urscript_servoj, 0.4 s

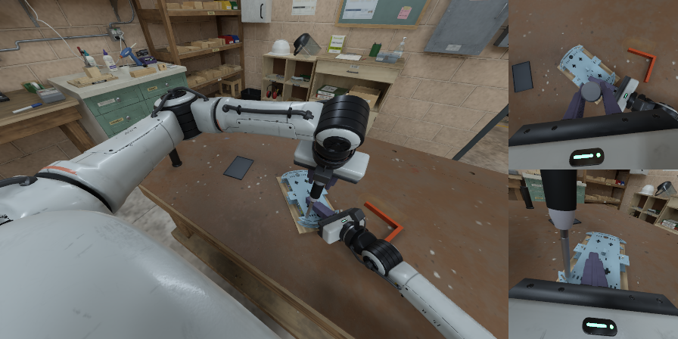R joints 43 26 -73 85 -138 11 8, 564 79 54, 54 77 -34, 82 -57 0, 0. L joints 87 25 -81 109 63 -96 85, 509 67 213, 46 2 -89, 7 -100 1, 34. Torso joints 345. Base. Head 33 43. Camera 139 45 559, 61 40 -68, 54 -84 0
servoj([0.7566, 0.4456, -1.2809, 1.4853, -2.4120, 0.1933, 0.1335]) # right
rq_move(255) # right
servoj([1.5262, 0.4360, -1.4139, 1.9042, 1.0946, -1.6746, 1.4780]) # left
rq_move(187) # left
set_torso([0.345])
set_base([0.000, 0.000, 0.0000])
set_head([0.5757, 0.7497])

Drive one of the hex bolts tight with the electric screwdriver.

servoj([0.7588, 0.4450, -1.2875, 1.4798, -2.4086, 0.2015, 0.1338]) # right
rq_move(254) # right
servoj([1.5249, 0.4369, -1.4181, 1.9190, 1.0819, -1.6818, 1.4894]) # left
rq_move(207) # left
set_base([0.000, 0.000, -0.0002])
